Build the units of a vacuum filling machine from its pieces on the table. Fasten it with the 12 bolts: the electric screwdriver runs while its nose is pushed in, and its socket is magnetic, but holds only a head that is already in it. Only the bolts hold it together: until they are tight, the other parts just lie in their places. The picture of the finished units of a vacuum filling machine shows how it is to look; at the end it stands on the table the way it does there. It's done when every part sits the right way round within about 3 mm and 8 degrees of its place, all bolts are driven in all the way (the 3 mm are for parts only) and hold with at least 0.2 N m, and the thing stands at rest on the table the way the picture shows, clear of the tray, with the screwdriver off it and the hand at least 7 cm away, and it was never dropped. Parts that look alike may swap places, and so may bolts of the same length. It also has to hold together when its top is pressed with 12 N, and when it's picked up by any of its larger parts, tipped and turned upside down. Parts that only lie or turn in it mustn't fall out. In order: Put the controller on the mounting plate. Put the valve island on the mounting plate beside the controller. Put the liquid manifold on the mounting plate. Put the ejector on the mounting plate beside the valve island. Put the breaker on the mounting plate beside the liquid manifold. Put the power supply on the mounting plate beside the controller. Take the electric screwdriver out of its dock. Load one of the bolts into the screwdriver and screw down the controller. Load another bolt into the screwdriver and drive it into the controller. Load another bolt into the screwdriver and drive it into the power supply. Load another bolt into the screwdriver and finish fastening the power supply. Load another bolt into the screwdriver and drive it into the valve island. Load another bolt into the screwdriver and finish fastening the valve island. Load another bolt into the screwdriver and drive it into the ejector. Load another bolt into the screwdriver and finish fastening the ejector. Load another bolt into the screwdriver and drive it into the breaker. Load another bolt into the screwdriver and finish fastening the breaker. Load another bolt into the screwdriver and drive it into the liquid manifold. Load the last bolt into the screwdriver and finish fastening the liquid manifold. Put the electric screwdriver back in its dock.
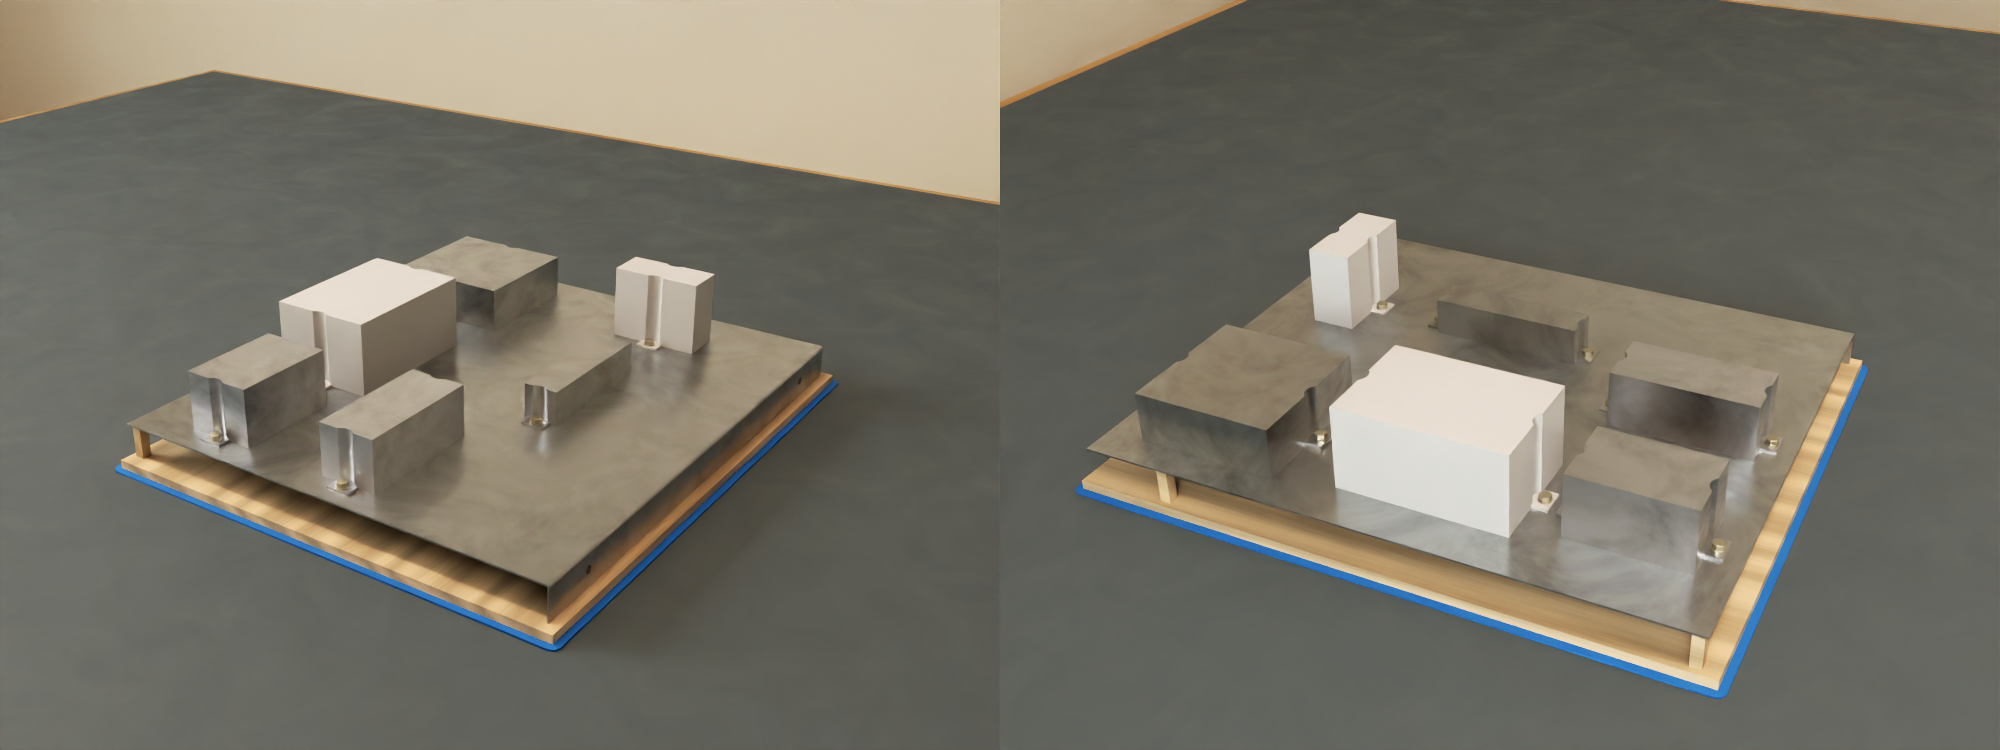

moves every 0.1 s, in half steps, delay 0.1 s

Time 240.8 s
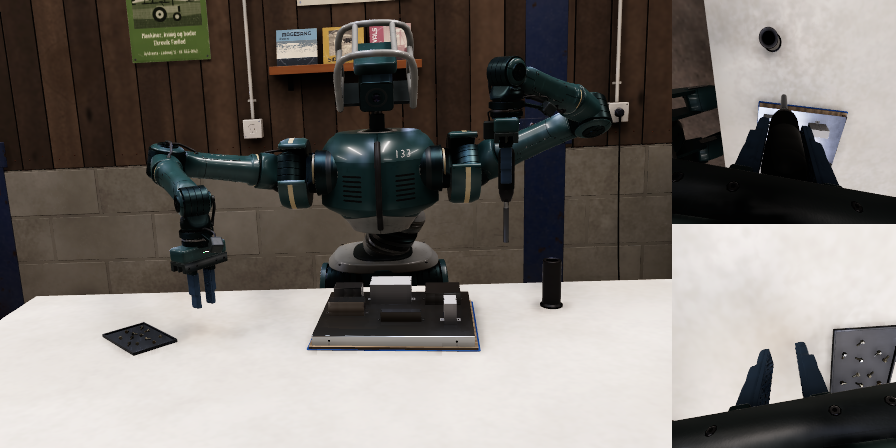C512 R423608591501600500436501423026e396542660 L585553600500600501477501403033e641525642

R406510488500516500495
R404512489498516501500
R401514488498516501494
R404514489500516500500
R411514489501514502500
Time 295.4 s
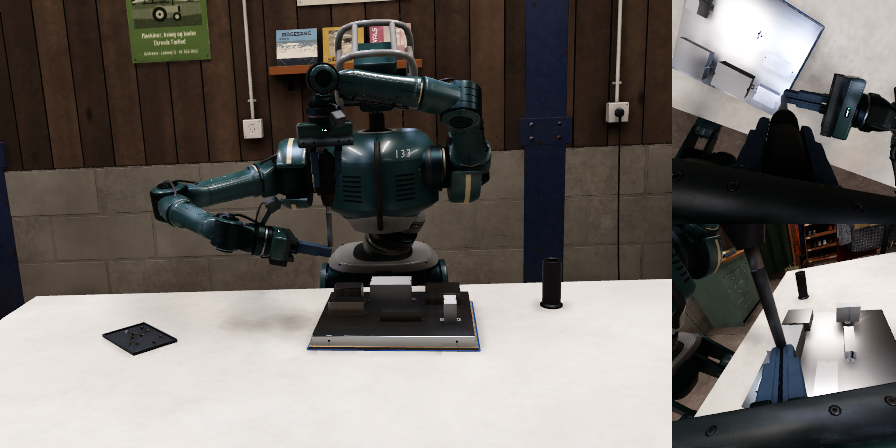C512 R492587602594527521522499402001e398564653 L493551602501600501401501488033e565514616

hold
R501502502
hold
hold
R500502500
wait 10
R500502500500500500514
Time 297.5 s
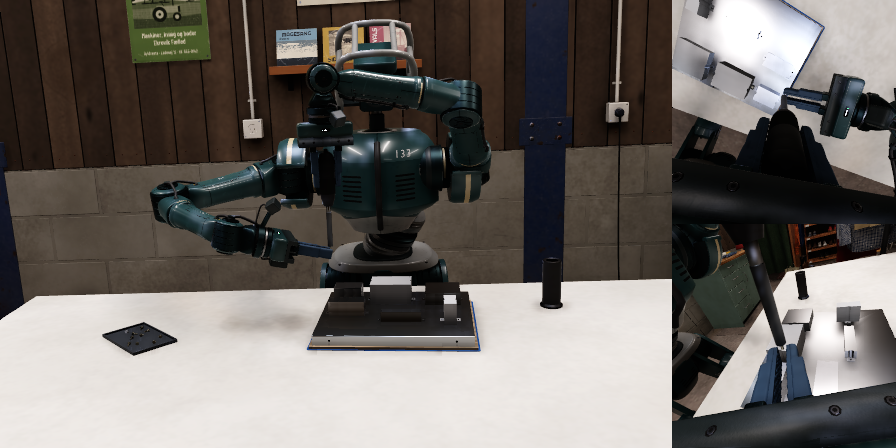C512 R492588602594527521522499402008e398565653 L493551602501600500401501488033e565514616

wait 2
R497504499501500502500 L503496501
R492512498503500505500 L506488501
R477520493511504514500 L518488503500502500500
R455528488521510527500 L537496507500506500500
R435532482529516536500e491470512 L560510510500510500500e567498491
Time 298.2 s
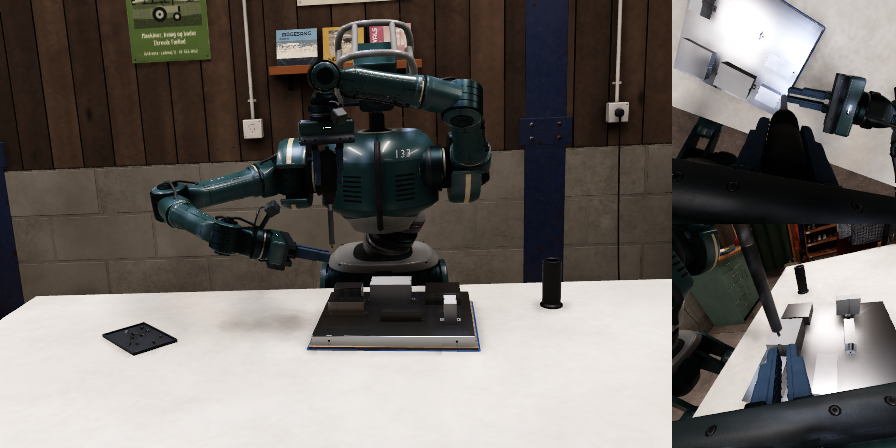C512 R490590602593530521521504402008e398564653 L495550603501600501401501488033e567513616

R419532479535522542500 L576524509500514500500
R412528479537526545500 L586532510500514500500
R409528479537528548500 L592536512500514500500
R409526479534530547500 L593536513502514499500
R408524477531534547500 L590540517502514499500e592526504
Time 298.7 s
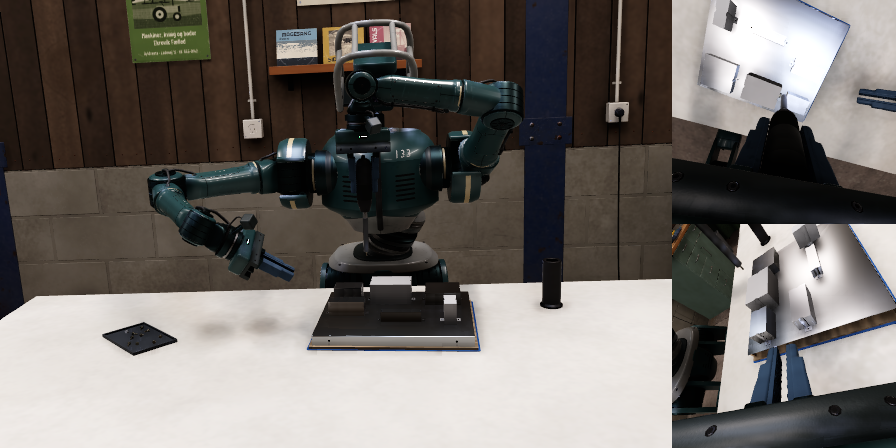C512 R471597597582555517497534406008e396557656 L513556605500600500400500498033e589516613

R407526475528536546500 L584540514502514499500
R410524476527538544500e502478499 L575540510500514500500
R410524476525540544500 L558544506500510500500
R408524477520544544500 L536548506501506497500
R405526476517546543500 L518550503
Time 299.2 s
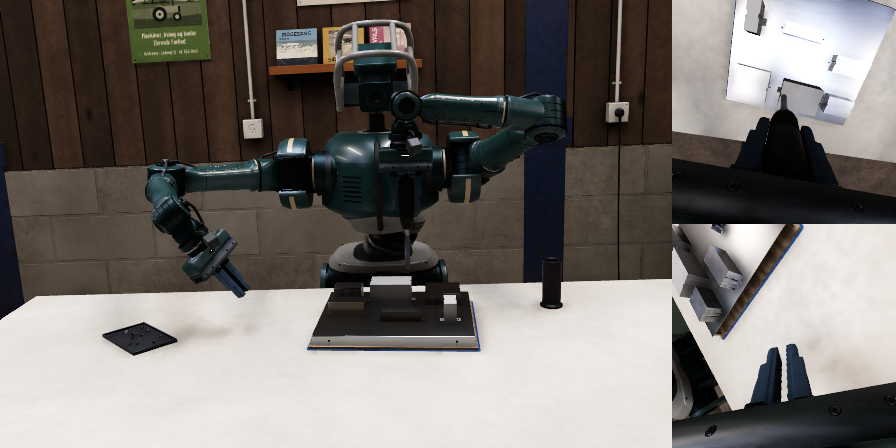C512 R444604591556582512446547430008e396552657 L536568608500600500401500512033e610524615

R405526476514546541500 L507544500
R409524474511548540500 L503532501
R409522474506550541500e505484492 L500518500
R409522474504550540500 L500506500e504498502
R412522475501550539500 L500500500
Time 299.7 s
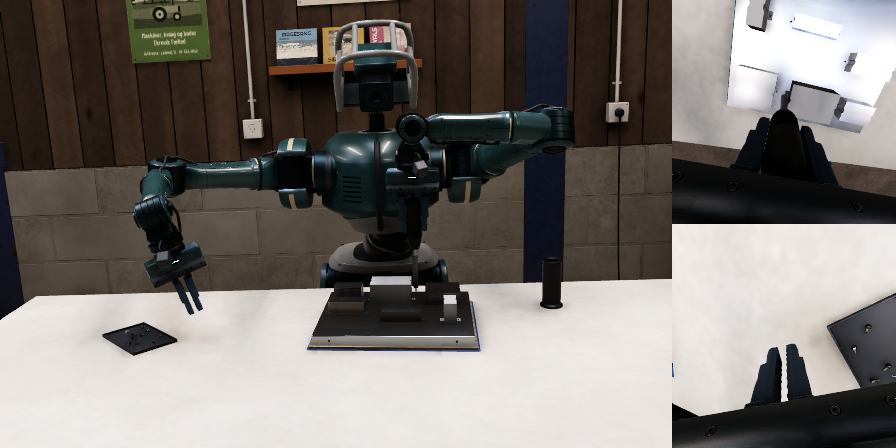C512 R422609585529596506411529464008e397549656 L538578609501600500401501513033e613530613

R425526481498542532500
R444528485498530523500
R467526492500518514500
R486516497
R497508499
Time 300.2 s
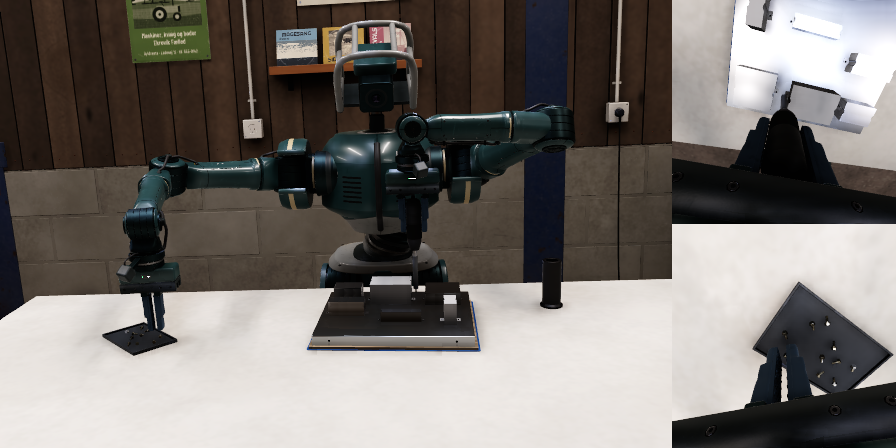C512 R402616580501600501400501501008e398549653 L538579609501600500401501513033e613529614

hold
hold
hold
hold
hold
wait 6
